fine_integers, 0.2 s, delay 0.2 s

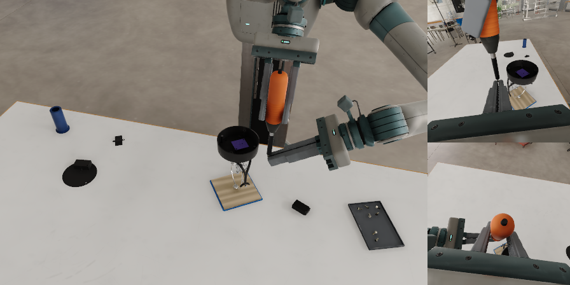R 651 89 1129, 57 0 -82, 0 -100 0, 36. L 636 101 989, 16 -87 -47, -98 -18 0, 2. Base. Camera 1274 125 1626, -71 -19 -68, -26 97 -1
65094,8886,112906,-29962,-59,-9395,3645,63576,10146,98922,17211,-14339,10343,244,0,0,0

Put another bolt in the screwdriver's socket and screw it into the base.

65058,8893,113021,-29959,-57,-9398,2647,63644,10040,99430,15847,-13245,11576,530,3,-2,0
